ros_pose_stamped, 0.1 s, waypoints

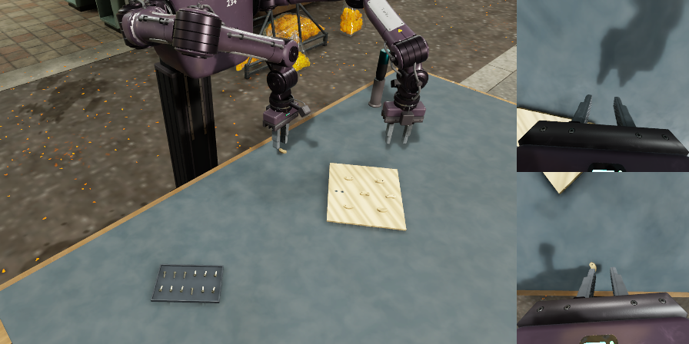R 368 16 55, 0 0 -100, 11 -99 0, 26. L 601 288 55, 0 0 -100, 67 74 0, 40. Base. Camera 1074 -717 772, -57 52 -64, 68 74 -1
right_pose: {position: {x: 0.3682, y: 0.0164, z: 0.0555}, orientation: {x: 0.998, y: 0.057, z: 0.001, w: 0.002}}
right_gripper: {position: 0.0265}
left_pose: {position: {x: 0.6007, y: 0.2877, z: 0.0547}, orientation: {x: -0.360, y: -0.933, z: -0.002, w: 0.002}}
left_gripper: {position: 0.0398}
base: {forward: 0.0000, left: 0.0000, turn_left: 0.000}

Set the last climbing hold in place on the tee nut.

right_pose: {position: {x: 0.3592, y: 0.0376, z: 0.0358}, orientation: {x: 0.996, y: 0.092, z: -0.003, w: -0.001}}
left_pose: {position: {x: 0.6008, y: 0.2876, z: 0.0547}, orientation: {x: -0.357, y: -0.934, z: -0.001, w: 0.005}}
base: {forward: -0.0001, left: 0.0001, turn_left: 0.000}
